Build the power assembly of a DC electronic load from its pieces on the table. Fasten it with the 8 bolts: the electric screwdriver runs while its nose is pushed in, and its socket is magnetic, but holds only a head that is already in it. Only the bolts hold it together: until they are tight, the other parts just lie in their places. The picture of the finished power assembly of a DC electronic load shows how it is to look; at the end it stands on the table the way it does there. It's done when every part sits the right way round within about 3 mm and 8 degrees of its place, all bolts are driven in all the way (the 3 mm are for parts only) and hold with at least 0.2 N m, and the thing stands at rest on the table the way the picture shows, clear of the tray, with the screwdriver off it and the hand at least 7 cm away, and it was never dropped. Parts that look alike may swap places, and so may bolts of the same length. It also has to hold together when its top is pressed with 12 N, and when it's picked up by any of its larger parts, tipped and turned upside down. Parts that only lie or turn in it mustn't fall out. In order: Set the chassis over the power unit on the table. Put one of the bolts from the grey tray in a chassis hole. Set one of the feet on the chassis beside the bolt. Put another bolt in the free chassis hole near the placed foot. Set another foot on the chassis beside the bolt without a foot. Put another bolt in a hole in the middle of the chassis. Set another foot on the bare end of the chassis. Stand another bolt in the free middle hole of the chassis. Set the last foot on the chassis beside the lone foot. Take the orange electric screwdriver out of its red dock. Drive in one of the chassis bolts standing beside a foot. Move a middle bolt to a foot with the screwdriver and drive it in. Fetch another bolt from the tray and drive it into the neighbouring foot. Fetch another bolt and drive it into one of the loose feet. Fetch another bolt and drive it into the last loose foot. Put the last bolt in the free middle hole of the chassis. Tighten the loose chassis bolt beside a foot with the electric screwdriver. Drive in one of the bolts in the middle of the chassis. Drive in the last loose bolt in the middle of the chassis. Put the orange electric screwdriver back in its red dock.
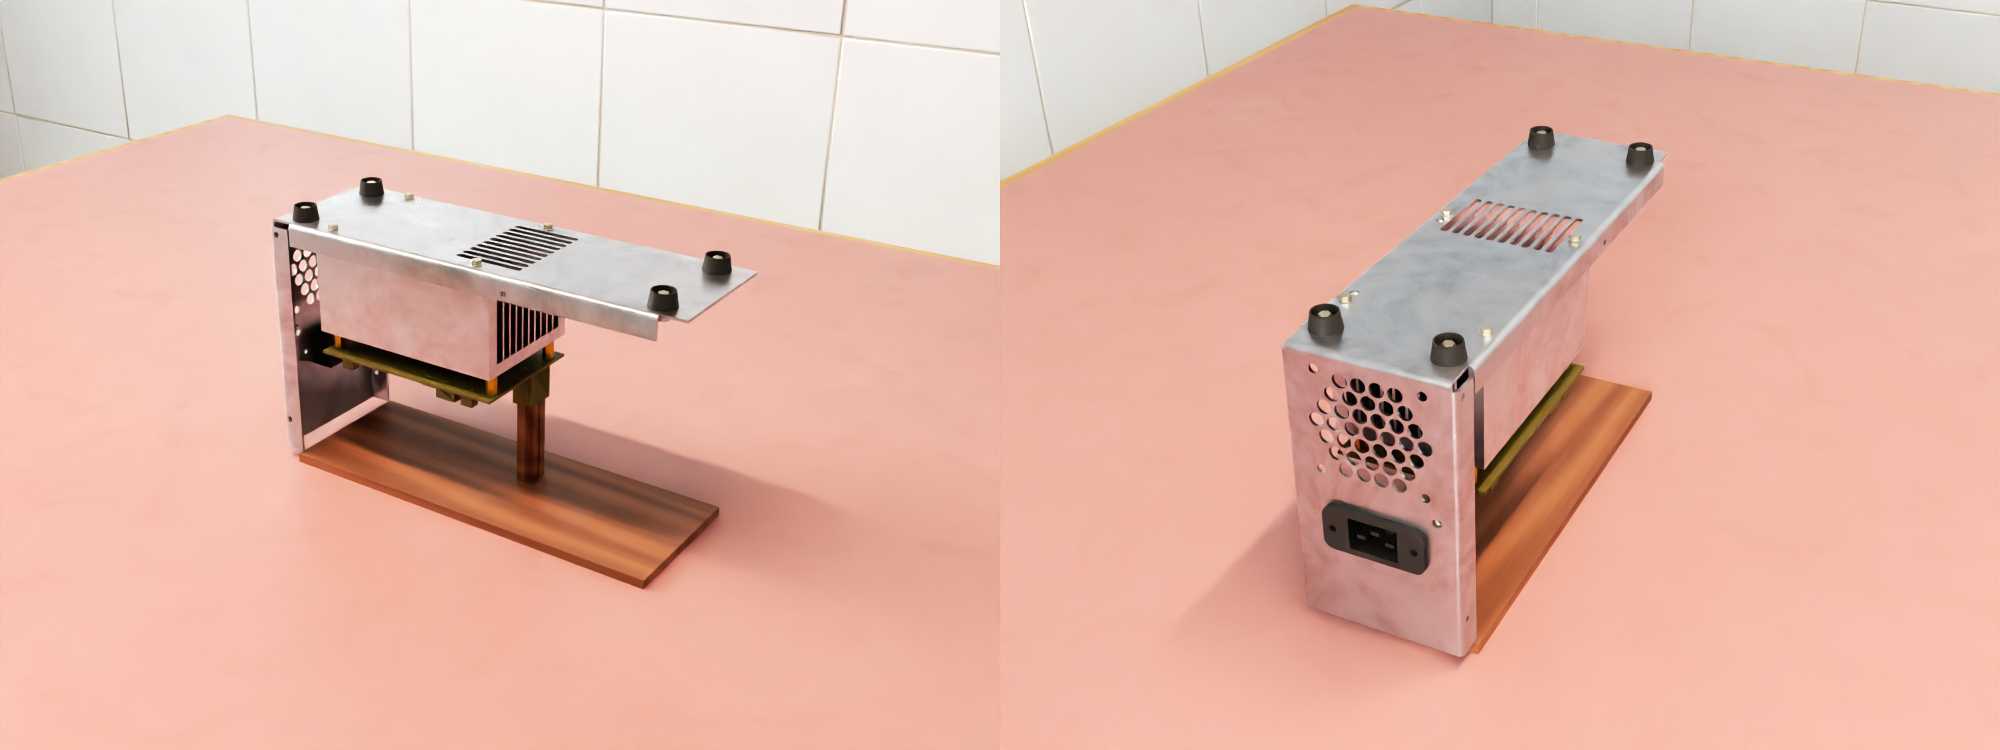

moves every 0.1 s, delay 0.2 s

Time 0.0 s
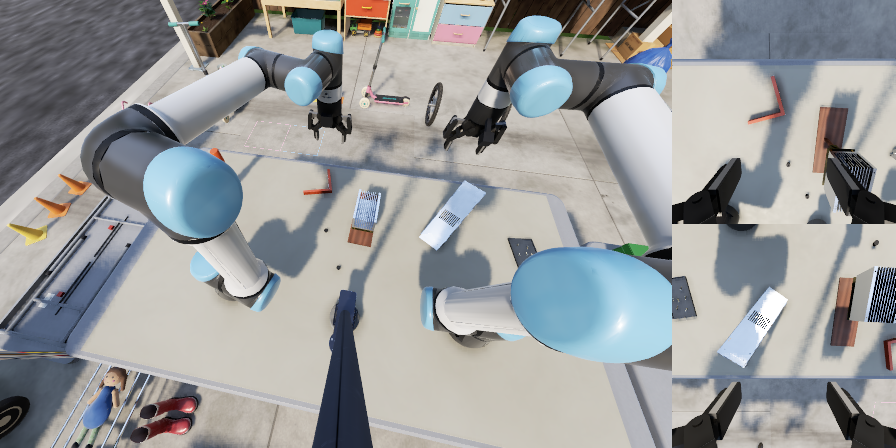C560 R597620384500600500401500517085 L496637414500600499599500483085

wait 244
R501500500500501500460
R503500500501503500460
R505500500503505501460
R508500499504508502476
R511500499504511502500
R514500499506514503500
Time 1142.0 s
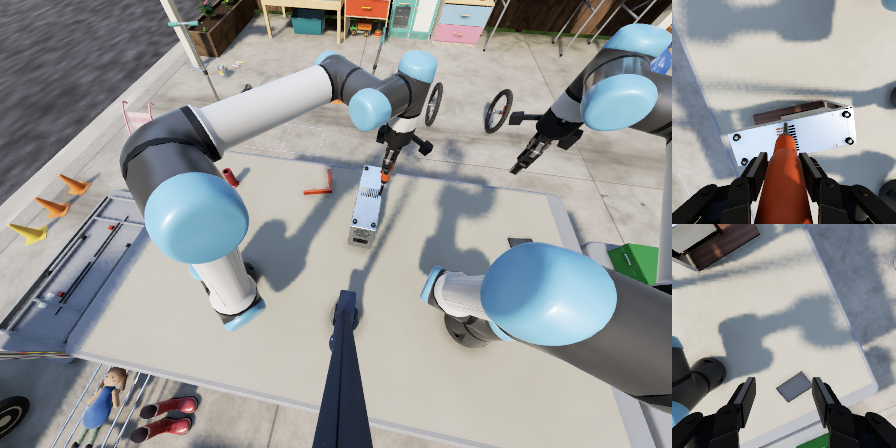C560 R632617367500600499564500577060 L543632377500600500458501409042

hold
hold
hold
hold
hold
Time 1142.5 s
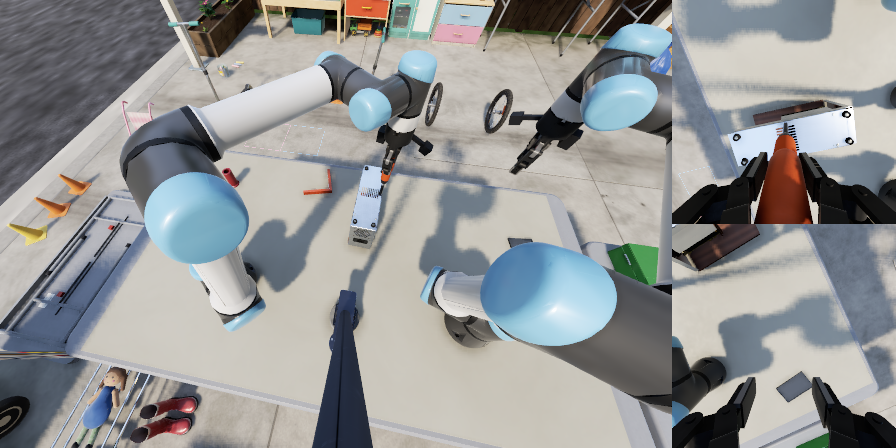C560 R632617367500600499564500577060 L543632377500600500458501409042

L500497500
L499490500
L492484502
L483482505
L470488509
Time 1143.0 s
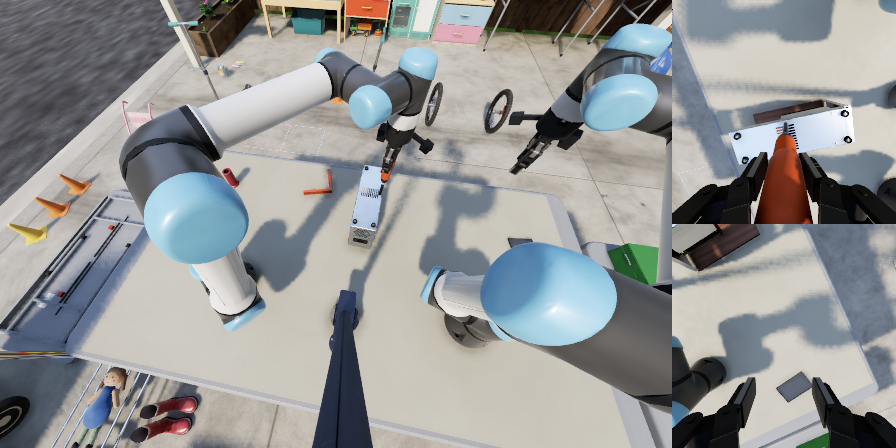C560 R632618367500600499564500577060 L542628378500600500458501409042

L460496512
L451499515
L448498515
L448497514
L449497514
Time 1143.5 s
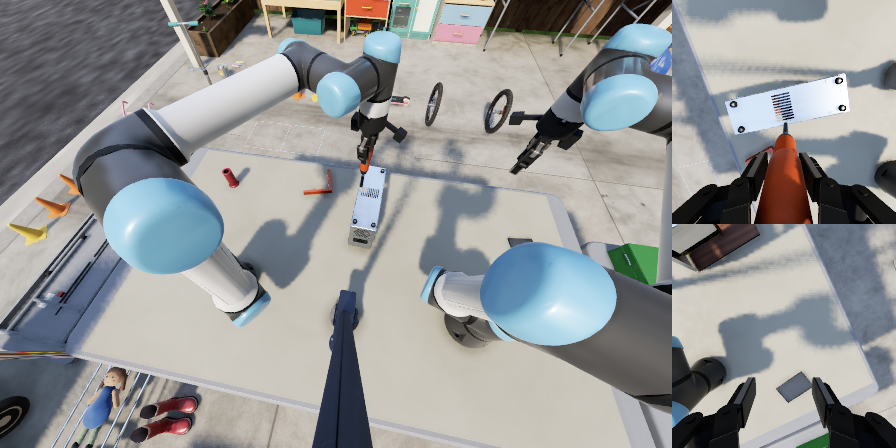C560 R632618367500600499564500577060 L522626383501600500458501409042

L449498515
L448498515
L447499515
L447500515
L448502514
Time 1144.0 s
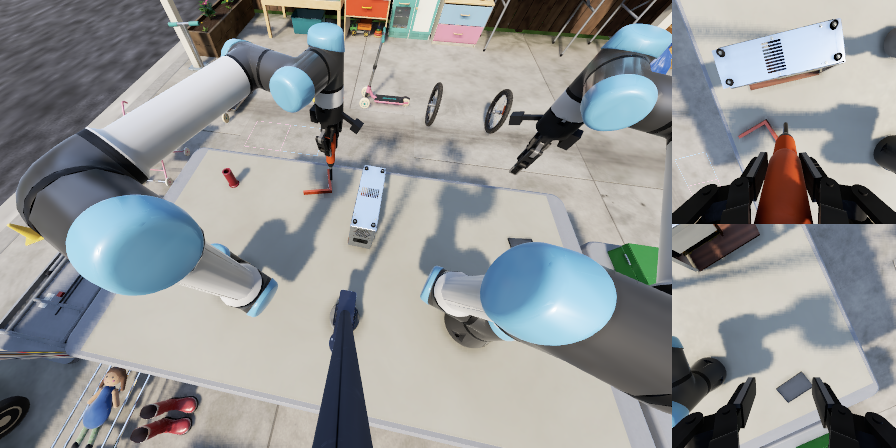C560 R632618367500600499564500577060 L494625391501600500458501409042

L448502514500500500500
L448503515
L450503514
L449504514
L447505515
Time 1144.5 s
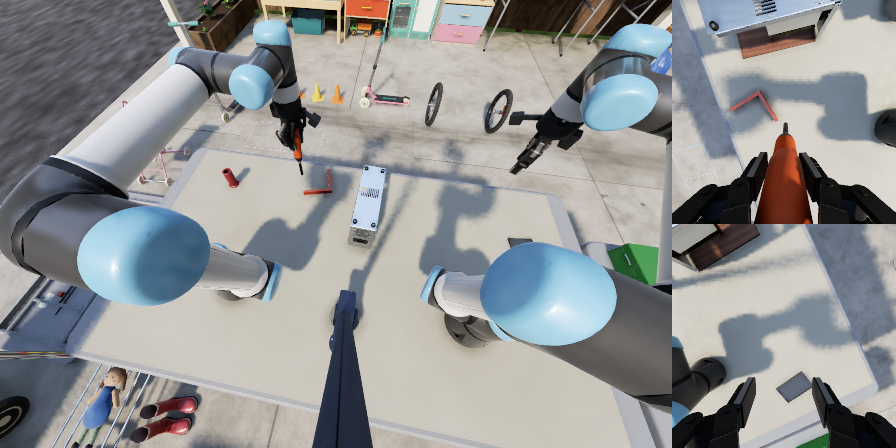C560 R632618367500600499564500577060 L466627398503600500458501409042

L446505516
L447505516
L448505517
L449506516
L448508516
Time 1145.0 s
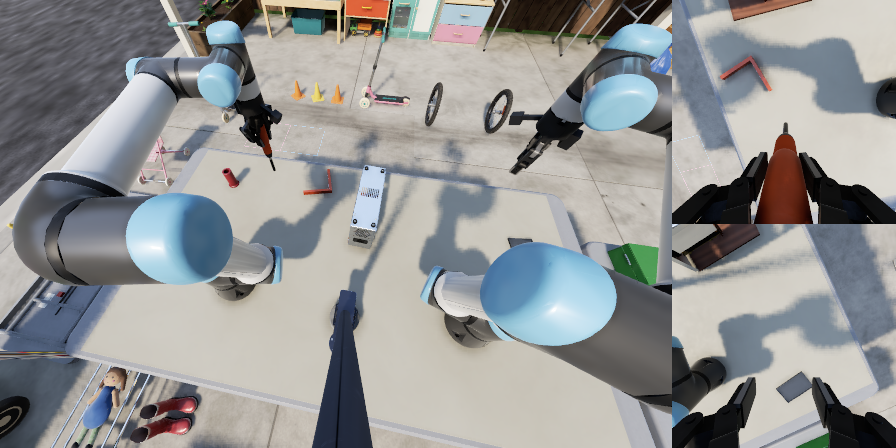C560 R632618367500600499564500577060 L438630406503600500458501409042

L449509516
L448509516
L449509515
L450509515
L451509515
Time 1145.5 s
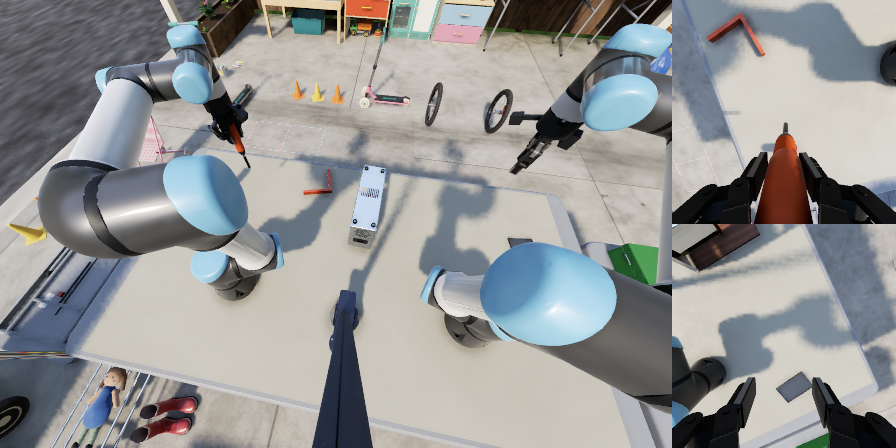C560 R632618367500600499564500577060 L410635414503600500458501409042

L453508515
L455509514500499500500
L464512511
L474514508
L486514505
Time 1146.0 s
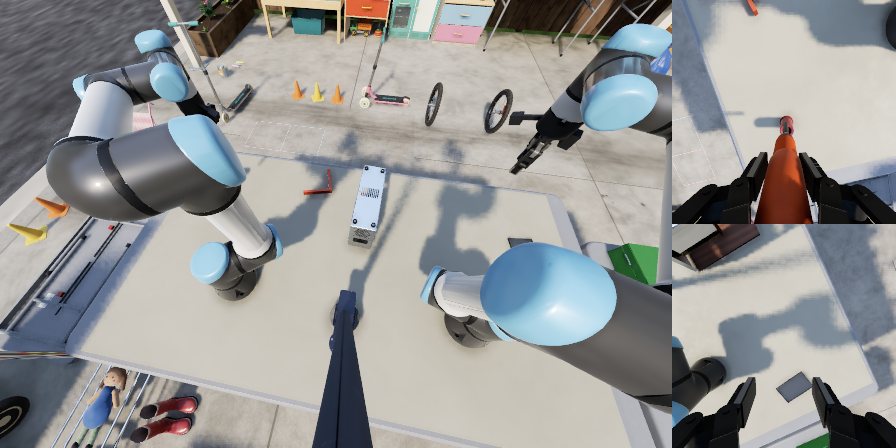C560 R632617367500600499564500577060 L383641422504600500458501409042

L495513502
L500507501
hold
hold
hold
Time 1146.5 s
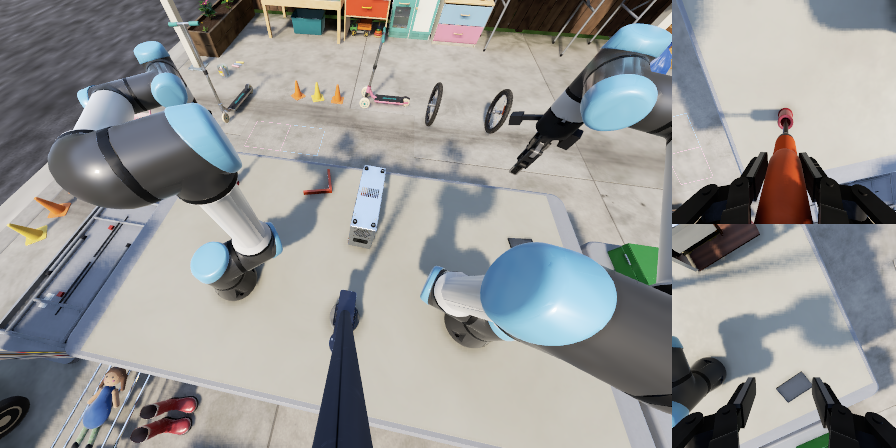C560 R632618367500600499564500577060 L379647423503600500458501409042

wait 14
L500503500
L499508500
L499515501
L499520501
L499523501
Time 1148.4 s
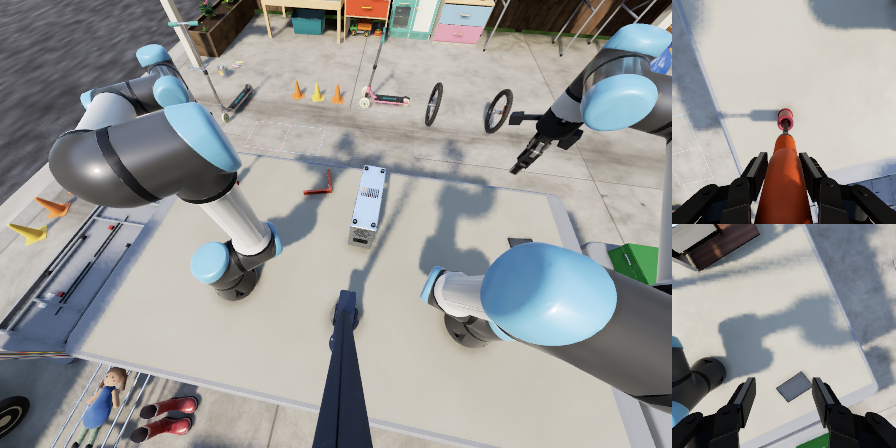C560 R632618367500600499564500577060 L379649423503600500458501409042

L499523501
L500524500
L500524499
L500521499
L500515500
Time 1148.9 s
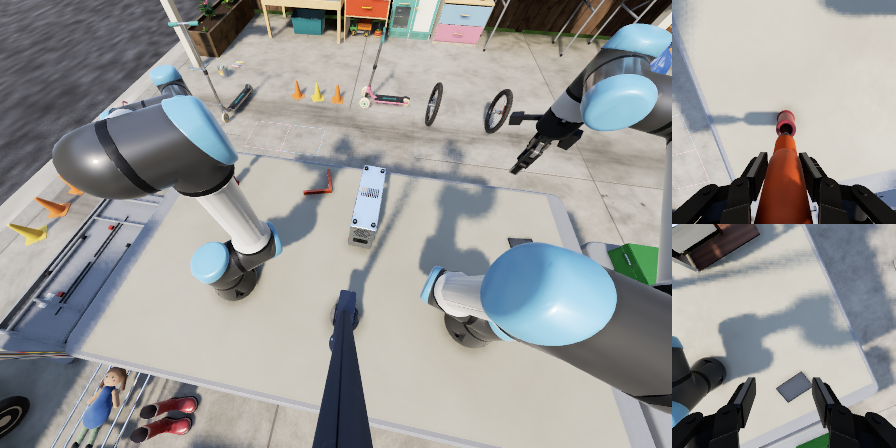C560 R632617367500600499564500577060 L379663424503600500458501409042

L500508500
L500503500
L500500500
hold
hold
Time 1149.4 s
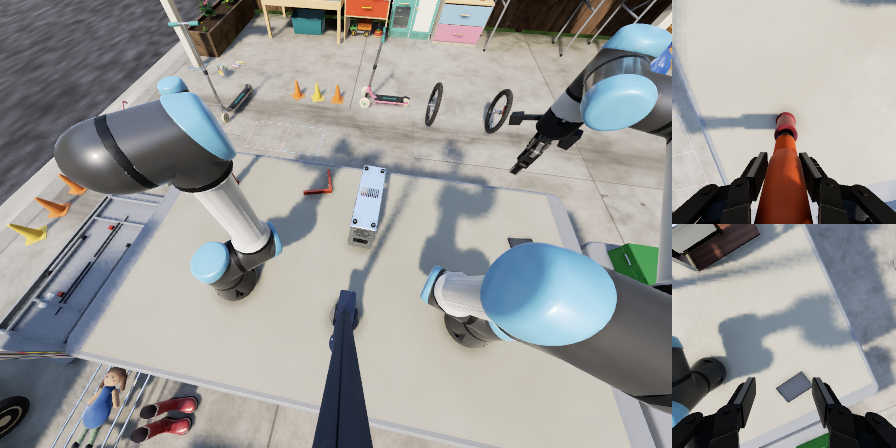C560 R632618367500600499564500577060 L379669424503600500458501409042

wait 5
L500501500
L500503500
L500503500
L500503500
L500503500
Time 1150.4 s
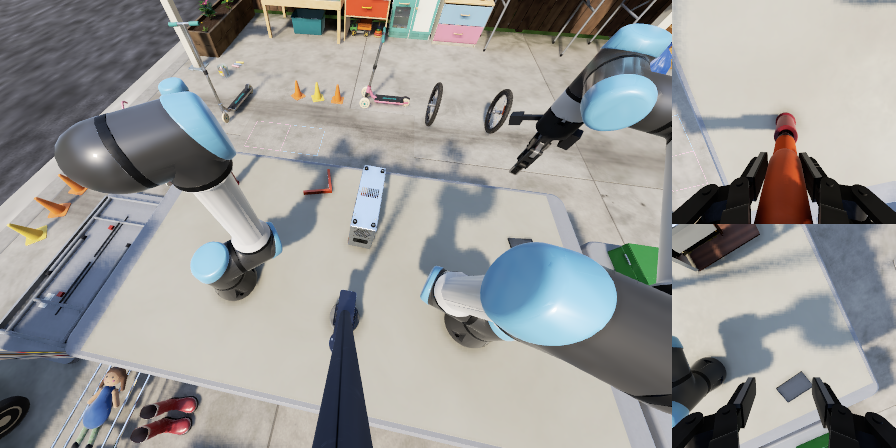C560 R632618367500600499564500577060 L379670424503600500458501409042

L500503500
L500499500
hold
hold
L500499500
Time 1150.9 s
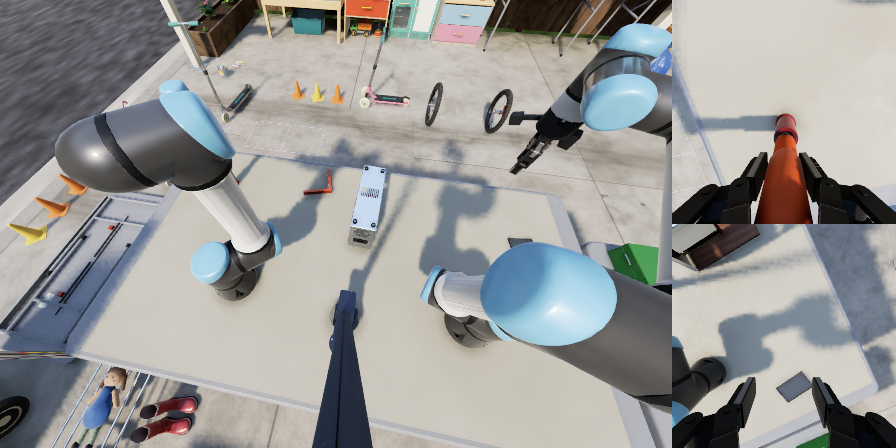C560 R632618367500600499564500577060 L379671424503600500458501409042

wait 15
L499500500
hold
L499502500
L500499500
hold
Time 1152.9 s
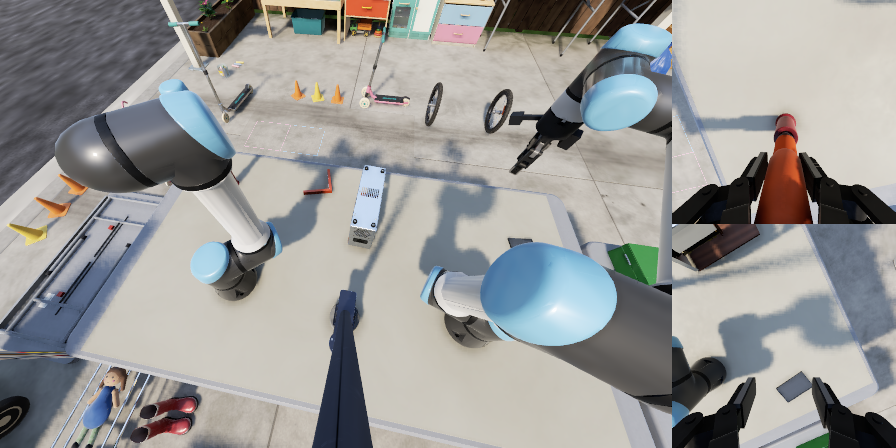C560 R632618367500600499564500577060 L379671424503600500458501409042

hold
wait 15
L499499500
L498500500
L498501500
L500499500
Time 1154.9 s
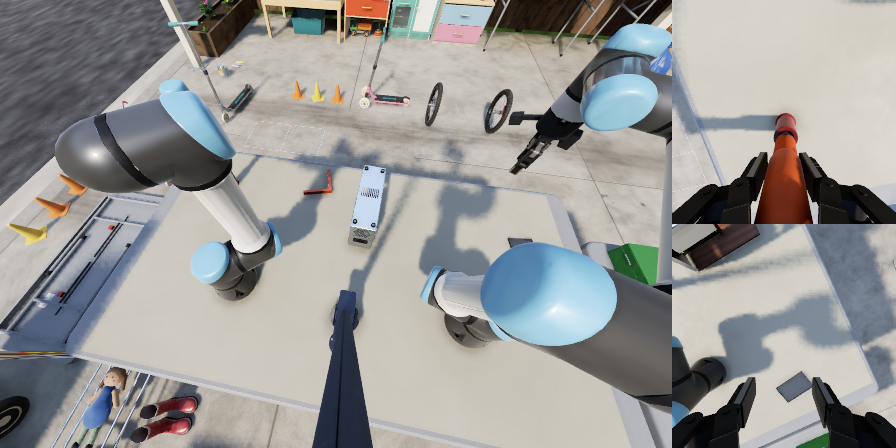C560 R632618367500600499564500577060 L379671424503600500458501409042

L499499500
hold
L499499500
hold
hold
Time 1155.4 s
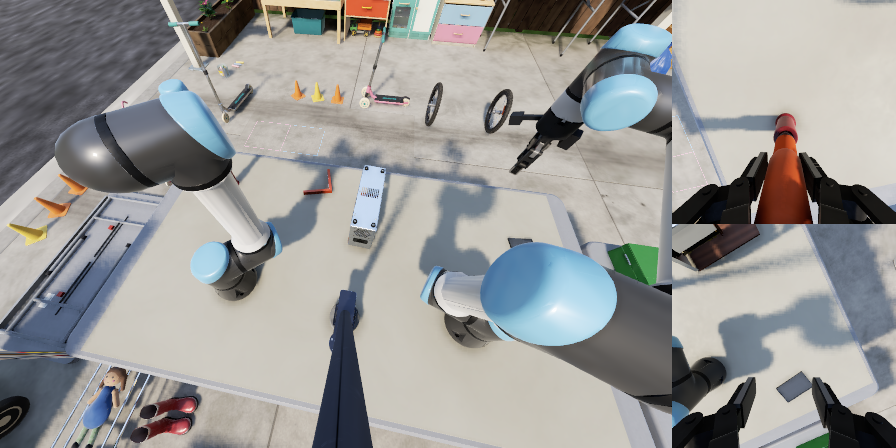C560 R632618367500600499564500577060 L379671423504600500458501409042

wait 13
L498500500
hold
L500499500
L499499500
hold
hold
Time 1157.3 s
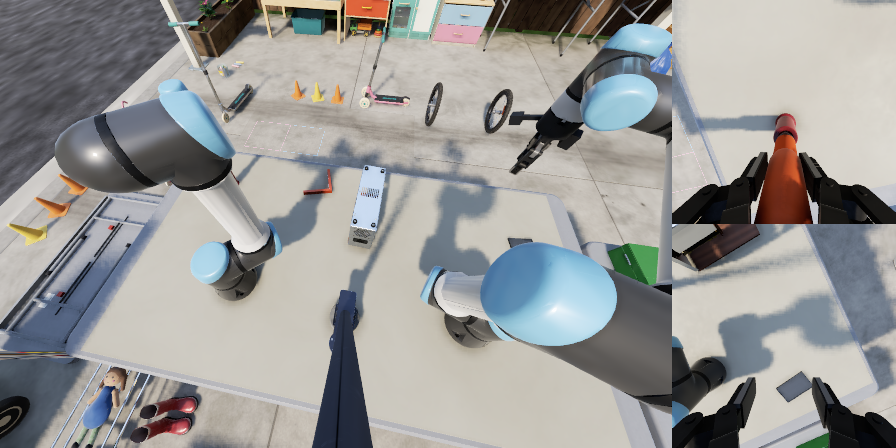C560 R632618367500600499564500577060 L379671423503600500458501409042

hold
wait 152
L499499500501500501500
L500500500
L500502500
L500503500
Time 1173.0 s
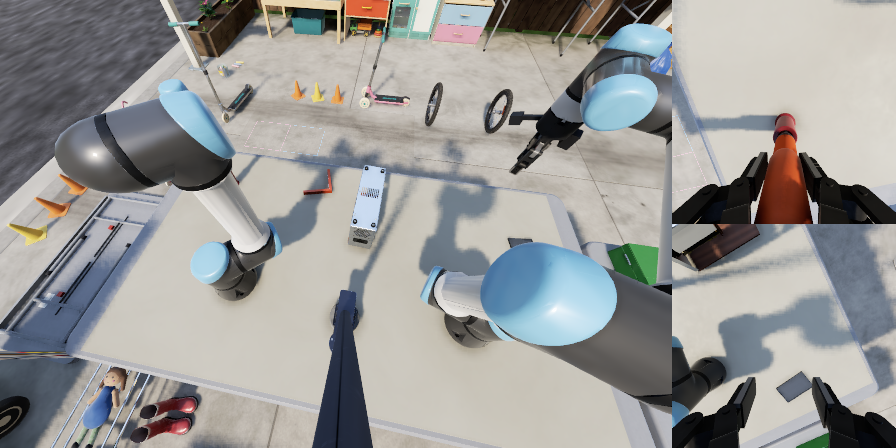C560 R632618367500600499564500577060 L379671423503600500458502409042

L499503500
L500499500500500500500
hold
hold
L500499500
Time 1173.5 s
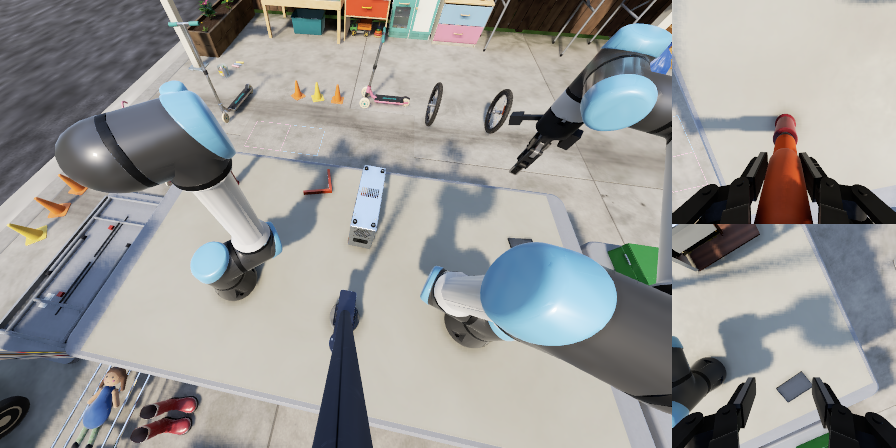C560 R632618367500600499564500577060 L379671423503600500458502409042

hold
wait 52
L499500500500500500535
hold
hold
hold
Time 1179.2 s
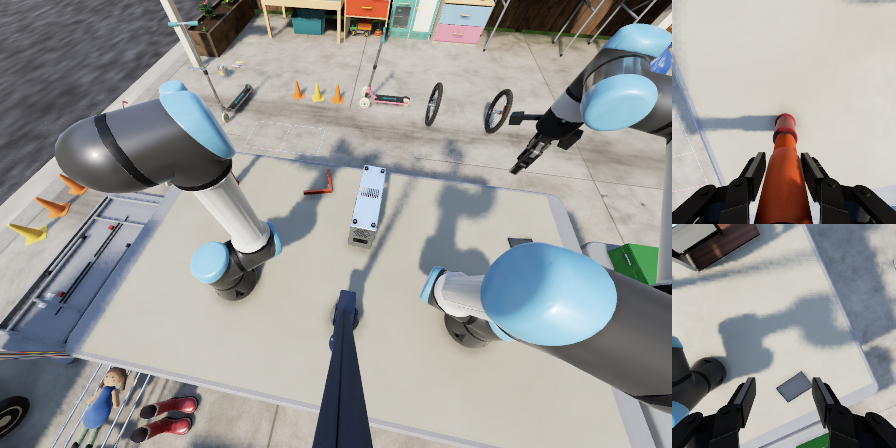C560 R632618367500600499564500577060 L379671423503600500458502409059

hold
hold
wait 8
L500495500
L500489500
L500481501
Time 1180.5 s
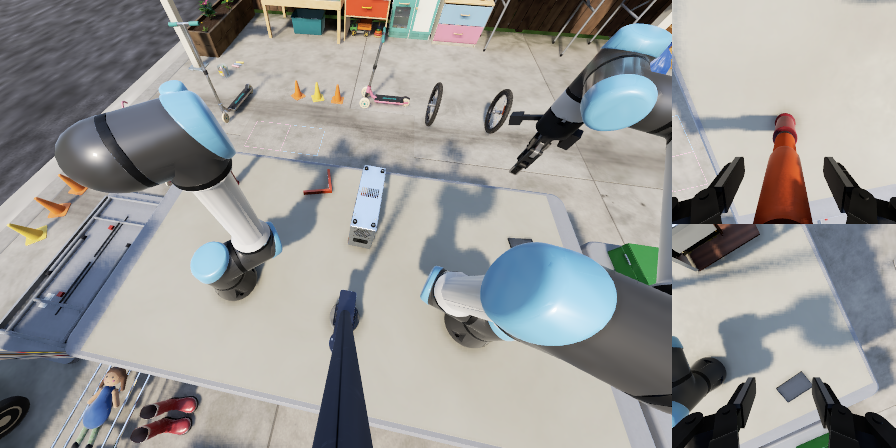C560 R632618367500600499564500577060 L379671423503600500458501409080

L500474501
L500468501
L500467501
L500468500
L500471499
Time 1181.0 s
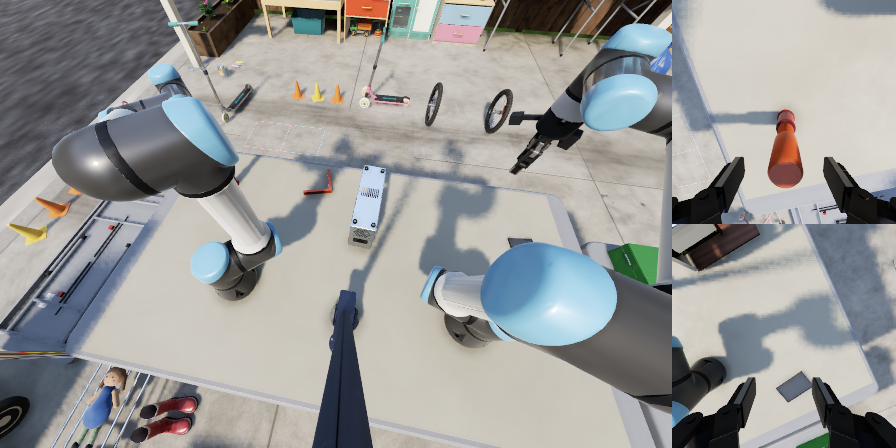C560 R632618367500600499564500577060 L379658424503600501458502409080

L500476499
L500482500
L500490501
L500496500
hold
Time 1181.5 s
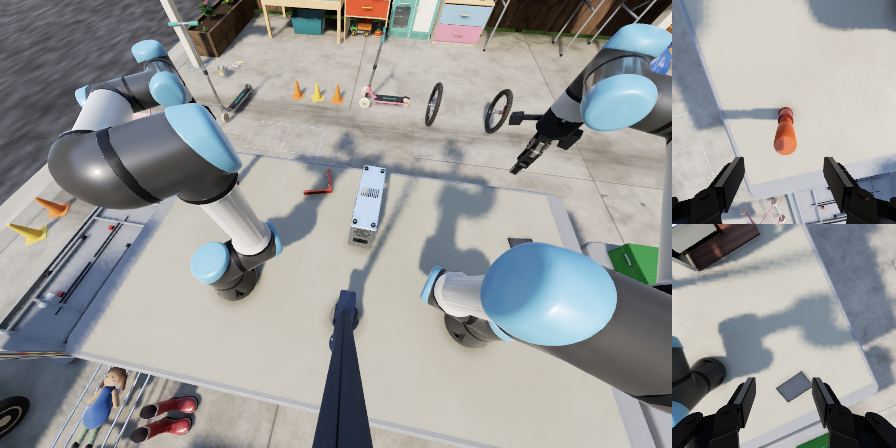C560 R632618367500600499564500577060 L379645423503600500458502409080

hold
hold
hold
hold
hold
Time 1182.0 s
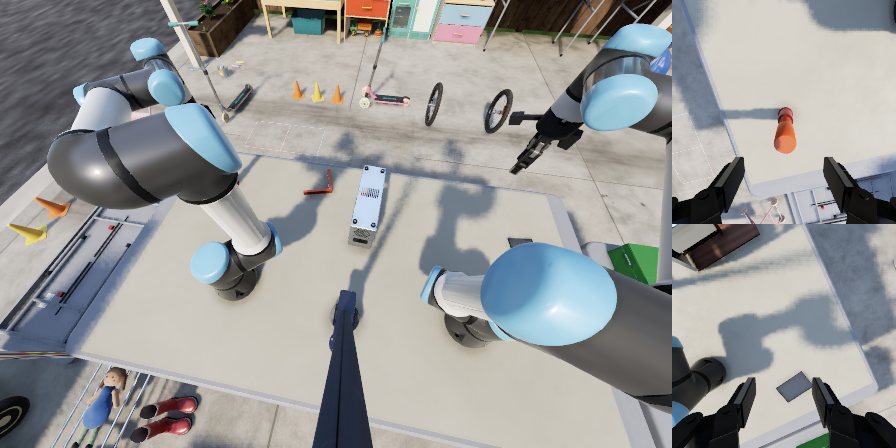C560 R632618367500600499564500577060 L379645423503600500458502409080

hold
hold
hold
hold
hold
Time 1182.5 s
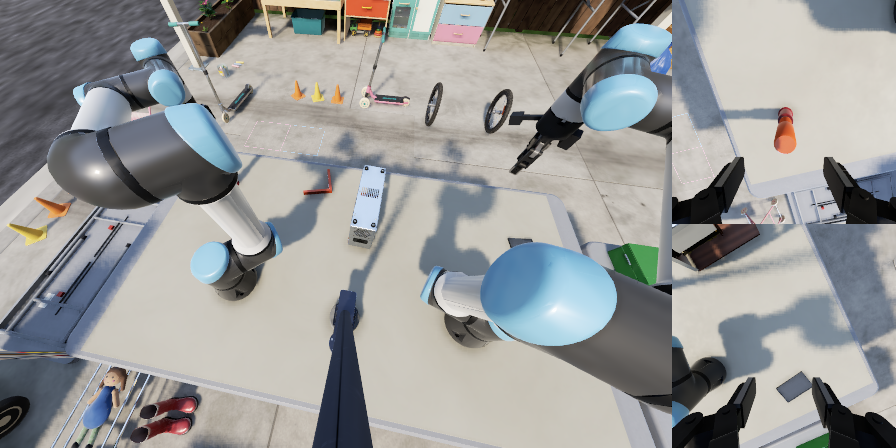C560 R632618367500600499564500577060 L379645423503600500458501409080

done
